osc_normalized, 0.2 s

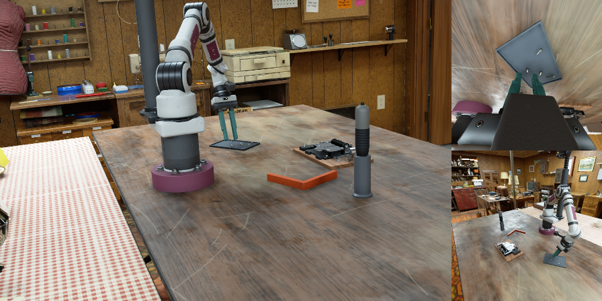R 246 309 36, 0 -39 -92, 100 0 0, 22. Camera -315 -1402 450, 29 92 -25, 95 -32 -7

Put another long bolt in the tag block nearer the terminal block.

[-0.005, 0.006, 0.004, -0.209, 0.003, 0.013, 0.45]
